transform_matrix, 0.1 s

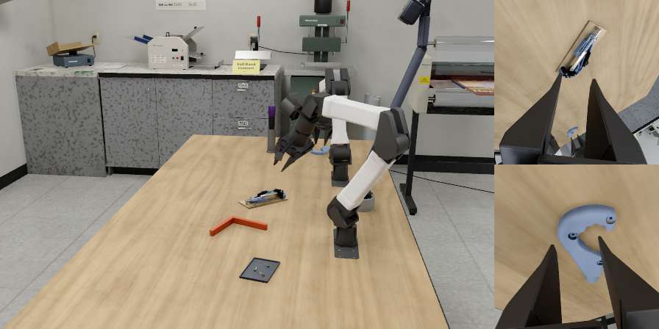R 144 -648 58, -6 -15 -99, 90 -43 1, 44. L 271 179 197, 34 -44 -83, 78 -37 51, 30. Camera 153 1757 693, 13 -95 -30, -99 -14 0
right matrix: 0.426 0.903 -0.055 0.144 0.891 -0.429 -0.147 -0.648 -0.157 0.014 -0.988 0.058; gripper: 0.044
left matrix: 0.532 0.776 0.339 0.271 0.819 -0.371 -0.437 0.179 -0.213 0.510 -0.833 0.197; gripper: 0.030

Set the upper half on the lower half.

right matrix: 0.498 0.864 -0.070 0.133 0.853 -0.503 -0.138 -0.655 -0.154 0.009 -0.988 0.052
left matrix: 0.565 0.751 0.342 0.270 0.802 -0.402 -0.442 0.179 -0.195 0.524 -0.829 0.199
